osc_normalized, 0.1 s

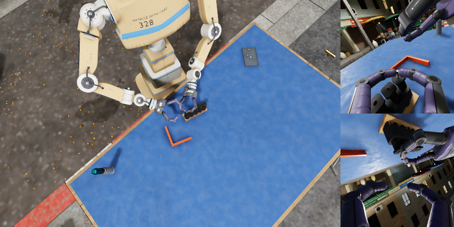R 527 -109 160, 65 69 -31, -56 71 42, 40, tips 0 -29 130, 0 28 131. L 528 -66 104, 75 -64 -18, -66 -69 -30, 3, tips 0 10 130, 0 -9 130. Base. Camera 773 -247 1136, -27 9 -96, 47 88 -5

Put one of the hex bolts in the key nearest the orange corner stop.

[0.000, 0.000, 0.000, 0.000, 0.000, 0.000, 0.37, 0.000, 0.000, 0.000, 0.000, 0.000, 0.000, 0.001, -0.005, -0.010, 0.011, -0.002, 0.009, 1.00, 0.000, 0.000, 0.000, 0.000, 0.000, 0.000, 0.000, 0.000, 0.000]
